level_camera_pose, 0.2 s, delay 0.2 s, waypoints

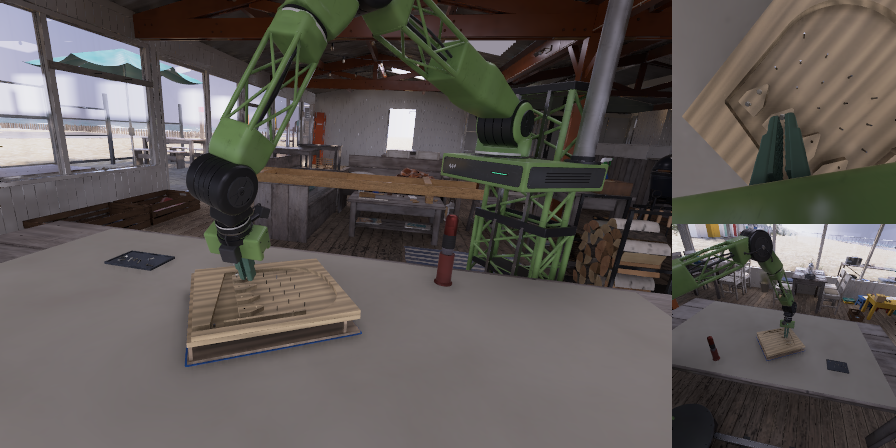R -173 312 660, 6 91 41, 98 3 -21, 6. Base. Camera 379, 1 26 96, 100 -5 0
R457578415506591541598503479006 B500500500

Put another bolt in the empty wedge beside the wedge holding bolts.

R457579415506591541598503479000 B499500500
